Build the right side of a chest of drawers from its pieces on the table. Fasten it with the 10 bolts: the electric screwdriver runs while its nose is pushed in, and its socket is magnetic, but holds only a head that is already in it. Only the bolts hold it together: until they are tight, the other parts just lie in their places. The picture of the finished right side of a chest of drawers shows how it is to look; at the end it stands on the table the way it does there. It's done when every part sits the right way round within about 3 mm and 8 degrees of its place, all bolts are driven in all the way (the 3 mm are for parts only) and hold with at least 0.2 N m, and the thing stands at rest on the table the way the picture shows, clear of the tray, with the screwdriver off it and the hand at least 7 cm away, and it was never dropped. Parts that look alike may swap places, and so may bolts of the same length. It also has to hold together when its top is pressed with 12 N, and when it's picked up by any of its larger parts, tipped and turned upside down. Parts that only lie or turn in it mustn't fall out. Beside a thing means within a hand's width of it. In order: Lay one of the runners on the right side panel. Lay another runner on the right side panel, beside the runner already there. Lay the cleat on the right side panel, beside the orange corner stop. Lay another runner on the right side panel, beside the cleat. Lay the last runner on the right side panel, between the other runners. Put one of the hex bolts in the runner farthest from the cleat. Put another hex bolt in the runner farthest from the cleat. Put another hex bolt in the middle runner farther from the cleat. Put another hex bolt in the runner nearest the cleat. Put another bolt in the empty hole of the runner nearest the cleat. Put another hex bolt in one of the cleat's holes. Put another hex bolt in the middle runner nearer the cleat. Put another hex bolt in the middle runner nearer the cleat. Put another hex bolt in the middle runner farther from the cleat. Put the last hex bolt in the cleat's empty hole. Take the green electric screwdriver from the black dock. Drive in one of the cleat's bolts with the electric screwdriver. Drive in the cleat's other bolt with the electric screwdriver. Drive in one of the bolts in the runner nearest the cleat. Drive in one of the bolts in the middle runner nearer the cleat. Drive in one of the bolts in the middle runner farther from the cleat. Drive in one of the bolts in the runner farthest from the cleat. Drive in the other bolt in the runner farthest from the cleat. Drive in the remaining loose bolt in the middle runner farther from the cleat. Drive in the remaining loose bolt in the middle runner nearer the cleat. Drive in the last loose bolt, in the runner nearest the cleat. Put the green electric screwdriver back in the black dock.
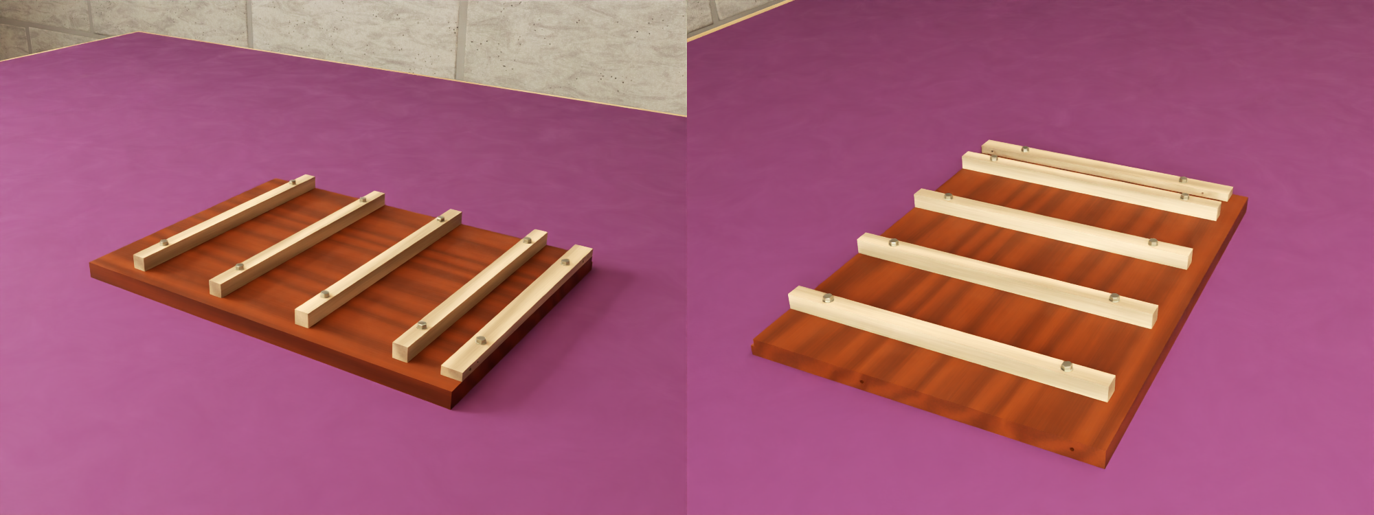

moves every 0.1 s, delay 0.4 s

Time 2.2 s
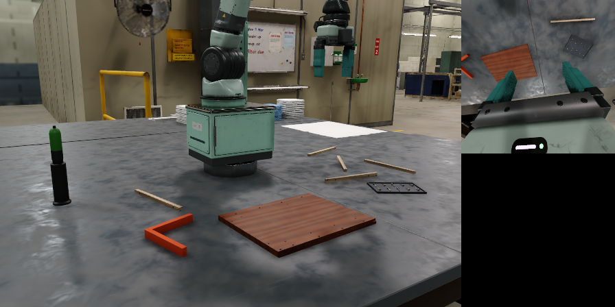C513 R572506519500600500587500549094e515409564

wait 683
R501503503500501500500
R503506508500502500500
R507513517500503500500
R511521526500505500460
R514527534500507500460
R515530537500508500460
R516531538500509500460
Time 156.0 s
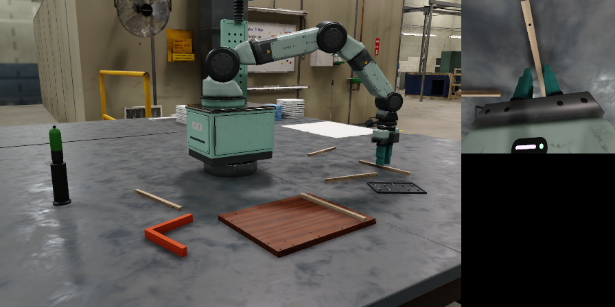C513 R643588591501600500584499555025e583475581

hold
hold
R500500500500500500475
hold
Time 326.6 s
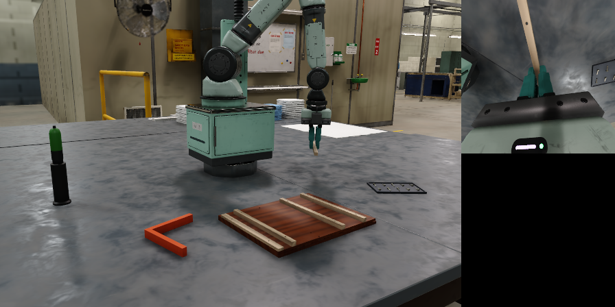C513 R570567560500600500599500488009e553429565

R482502449499490500500
R482503450500490500500
R482503450500490500500e471507460
R481503450500490500500
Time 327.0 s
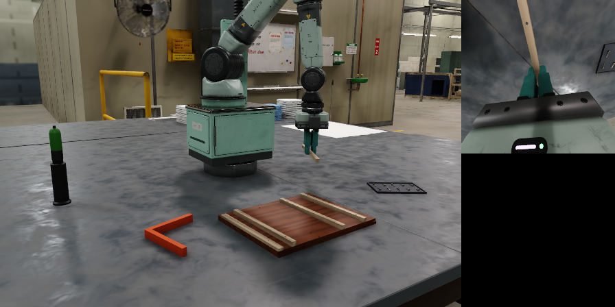C513 R562567538500600500600500504009e545429547

R481503449499490500500
R481505449499490500500
R482506449500490500500
R482508449500490500500
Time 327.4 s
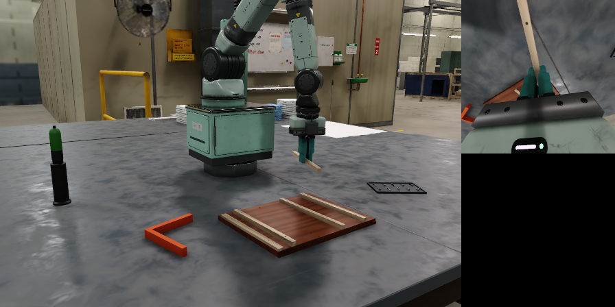C513 R554568516500600500598500519009e533432529

R483510449500490500500
R484512451500490500500
R483513449499490500500
R484515452499491500500
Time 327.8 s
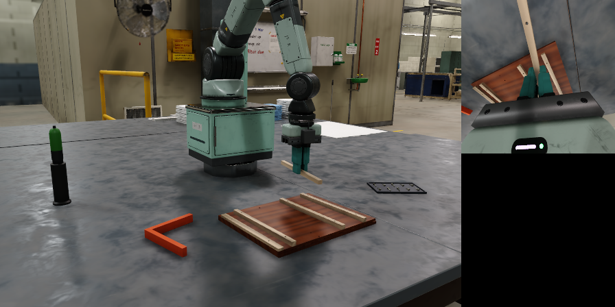C513 R546571494500600500594500534009e519438515

R484517455500492500500
R487519466500493500500
R490520476499495500500
R495517487499497500500
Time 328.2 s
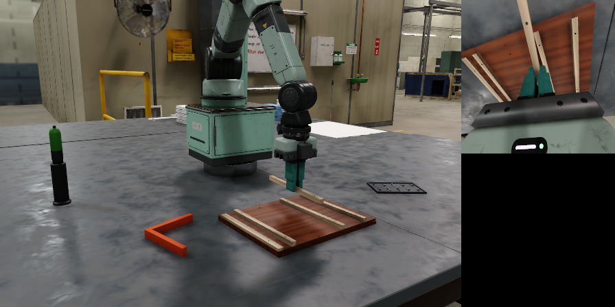C513 R539577472500600500588500548009e508450504

R498514494
R500509498
hold
hold
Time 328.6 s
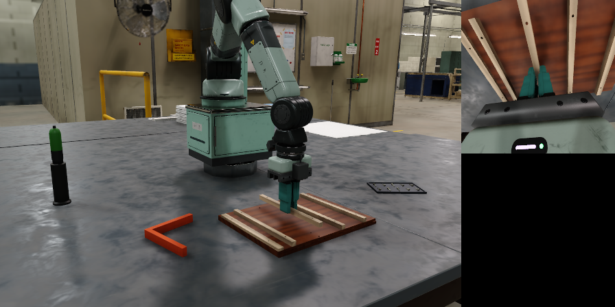C513 R534585461500600500584500555009e504460498

hold
hold
hold
hold
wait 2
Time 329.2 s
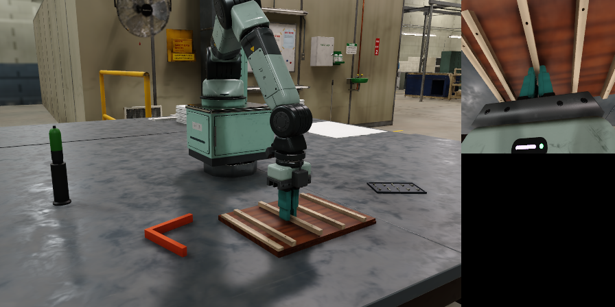C513 R534587460500600500584500555009e504462497

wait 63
R499501500
hold
R499502501
R499502501
R500502500
R500502500
hold
R500501500
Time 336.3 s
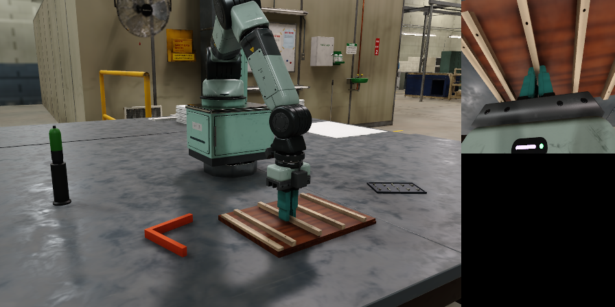C513 R534588461500600500584500555009e504462497

hold
R500501500
hold
hold
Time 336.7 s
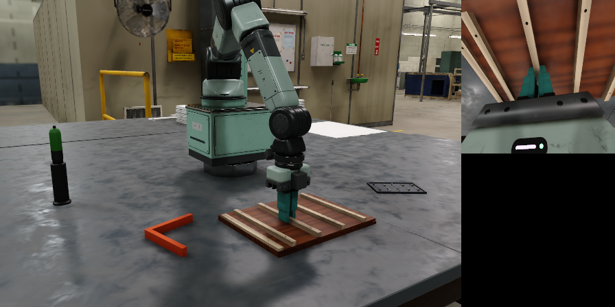C513 R534588460500600500584500555009e504463497

hold
hold
Re508498502
hold
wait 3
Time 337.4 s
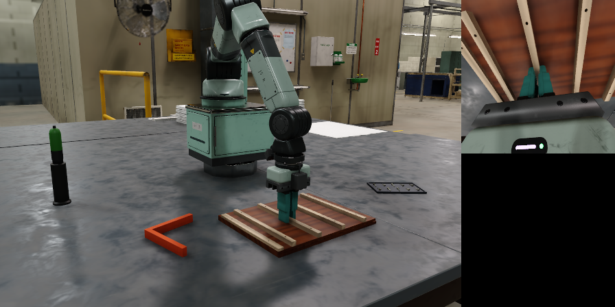C513 R534589460500600500584500555009e505463497

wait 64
R500501500500500500515
R500501500500500500510
hold
hold
hold
hold
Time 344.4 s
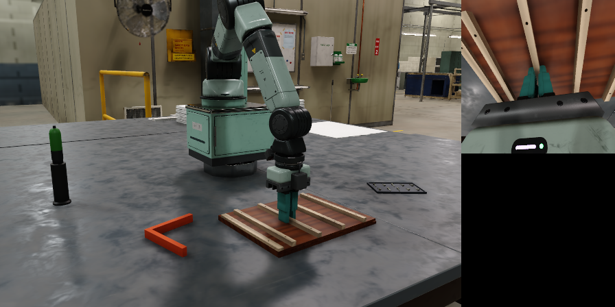C513 R534589460500600500584500555010e506462497

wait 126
R500499500
R500495500
R501490501
R509484508502502501500
R519479517505504503494
R528480525508506505500
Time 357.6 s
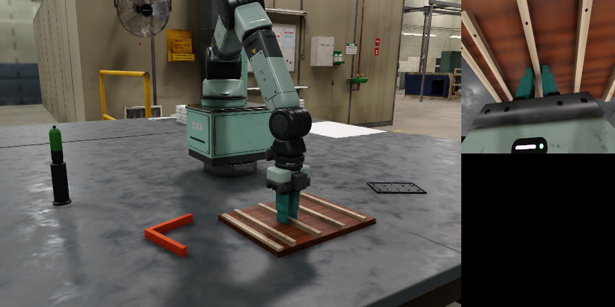C513 R534588460500600500584500555019e506462497

R534483529510507506500
R538487532511507506500
R539489534511507505500
R540492536511508505500
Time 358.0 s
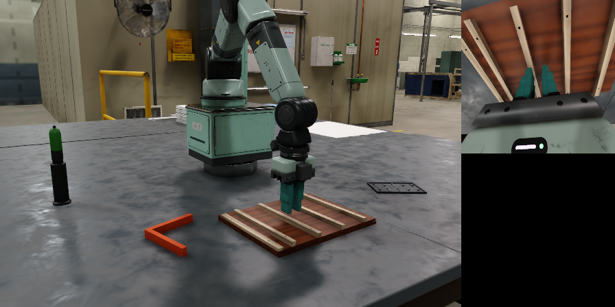C513 R539581466497600505586500552016e511457501

R539494535511508505500
R540495535512508505500
R540495535512508504500
R540497536513508503500
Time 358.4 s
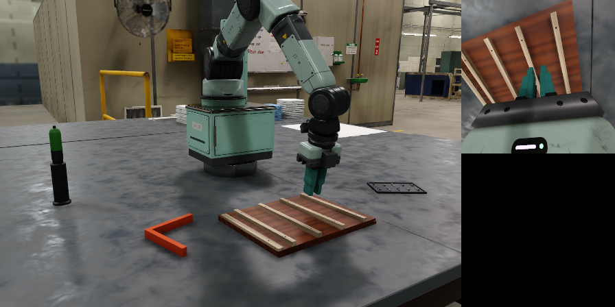C513 R555575480491597521591500542013e523457504

R540499535512508503500e519522501
R541500536512508503500
R539501536513508503500
R539502536513508502500
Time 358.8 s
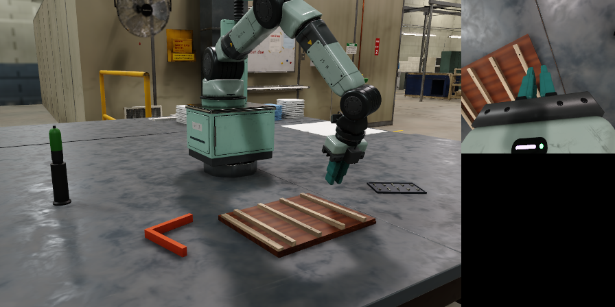C513 R573573495488591539595500530013e534463506

R540504536513509502500
R540505533512509502500
R540507533513508501500
R539510532512508500500
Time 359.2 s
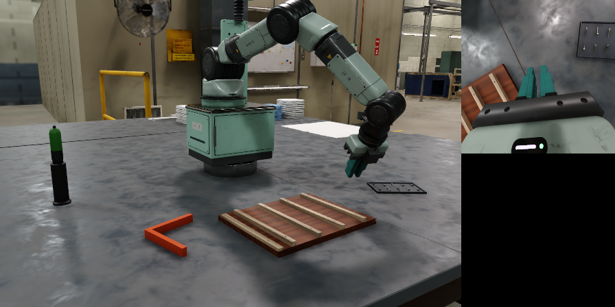C513 R590573511489581557598500519013e543474507

R539514534512508500500
R532516528510507500500
R526518522508506500500
R516517513505504499500
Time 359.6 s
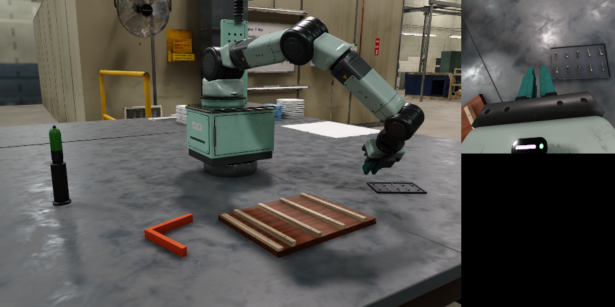C513 R608576525495569572600500506013e552489511

R508515507
R503509501
R501503500500500500500
hold
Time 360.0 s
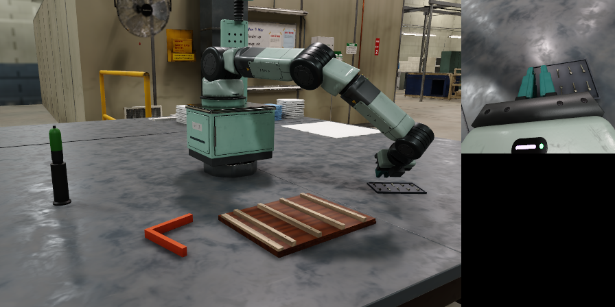C513 R621583536502558581600500497013e558504516

hold
hold
R500500500
hold
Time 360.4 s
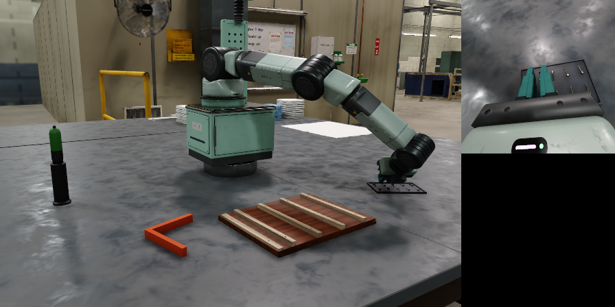C513 R622586537503557582600500496013e559506517

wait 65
R500501500
R501503501
R501504501
R501504500
R501503499
R500503500
R500503500
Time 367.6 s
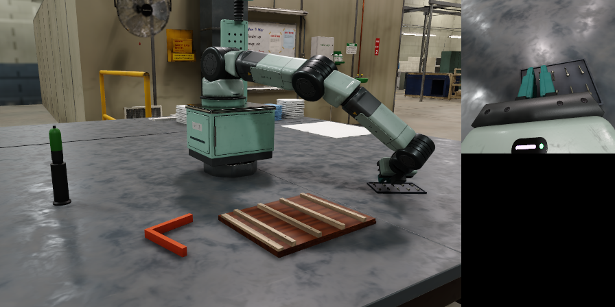C513 R622587538503557582600500496013e559507517

R500502500
R500501500500500500487
hold
hold
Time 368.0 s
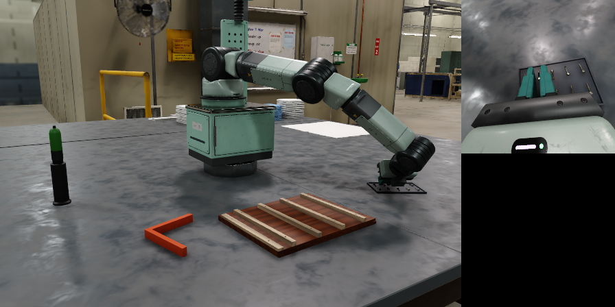C513 R622588537503557582600500496013e559509518

hold
hold
hold
hold
